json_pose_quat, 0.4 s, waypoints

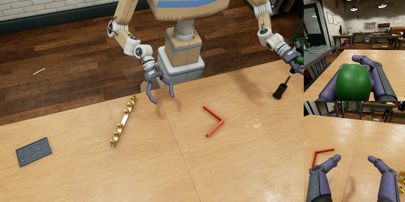R 497 -300 186, 87 16 -47, 18 -98 0, 69, tips 0 -43 146, 0 43 146. L 604 364 261, 99 16 0, 16 -99 0, 0, tips 0 2 140, 0 19 74. Base. Camera 1153 -562 1131, -56 18 -81, 29 96 1
{"right": {"position": [0.497, -0.300, 0.186], "rotation": [0.046, -0.854, -0.075, -0.512], "gripper": 0.069, "thumb": [0.000, -0.043, 0.146], "index": [0.000, 0.043, 0.146]}, "left": {"position": [0.604, 0.364, 0.261], "rotation": [0.057, -0.703, -0.055, -0.706], "gripper": 0.000, "thumb": [0.000, 0.002, 0.140], "index": [0.000, 0.019, 0.074]}, "base": [0.000, 0.000, 0.000]}

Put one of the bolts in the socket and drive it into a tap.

{"right": {"gripper": 0.070}, "left": {"position": [0.604, 0.364, 0.270], "rotation": [0.057, -0.704, -0.055, -0.705], "thumb": [0.000, -0.004, 0.138], "index": [0.000, -0.010, 0.020]}}
